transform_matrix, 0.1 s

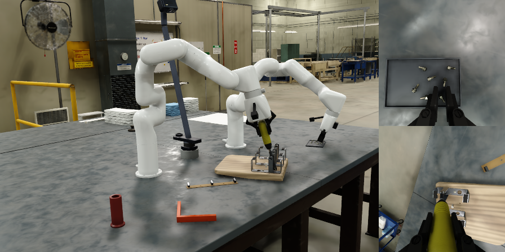R 509 -35 220, 25 12 -96, -87 -42 -28, 33. L 419 702 35, -32 -11 -94, -32 95 0, 14. Camera 1361 -1286 538, -71 68 -19, 69 72 -4
right matrix: 0.432 -0.867 0.249 0.509 -0.902 -0.416 0.119 -0.035 0.000 -0.276 -0.961 0.220; gripper: 0.033
left matrix: -0.891 -0.320 -0.323 0.419 -0.300 0.947 -0.113 0.702 0.342 -0.004 -0.940 0.035; gripper: 0.014

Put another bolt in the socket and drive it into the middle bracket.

right matrix: 0.432 -0.867 0.250 0.509 -0.902 -0.415 0.119 -0.035 0.000 -0.277 -0.961 0.221; gripper: 0.000
left matrix: -0.891 -0.319 -0.323 0.419 -0.299 0.948 -0.112 0.701 0.342 -0.003 -0.940 0.032
